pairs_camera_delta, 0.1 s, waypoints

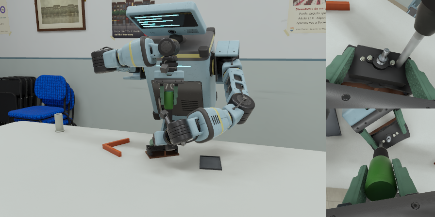R 22 -27 1033, 0 98 19, -100 0 -1, 37. L -3 135 1055, -27 28 92, 95 -6 30, 79. Base. Camera 397, 0 -98 -20

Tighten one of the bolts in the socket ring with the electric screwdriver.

R: position x=-1 y=-12 z=-3 rotation rx=+0.5 ry=+0.4 rz=+0.0 grip=-37 | L: position x=+0 y=+6 z=+1 rotation rx=+0.3 ry=+0.3 rz=+0.1 grip=-15 | base forward=+0 left=+0 turn_left=+0.0
